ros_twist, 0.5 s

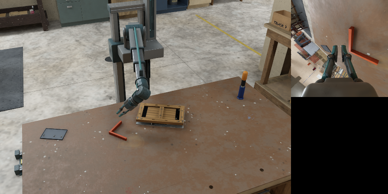R 708 -297 101, -28 -61 -74, 65 44 -62, 11. Base. Camera 2134 -567 1209, -79 25 -56, 31 95 -2

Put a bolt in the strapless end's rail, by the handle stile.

twist: {linear: {x: -0.008, y: -0.110, z: -0.003}, angular: {x: 0.01, y: -0.38, z: -0.60}}
gripper: {position: 0.011}
cmd_vel: {linear: {x: 0.000, y: 0.000}, angular: {z: 0.000}}
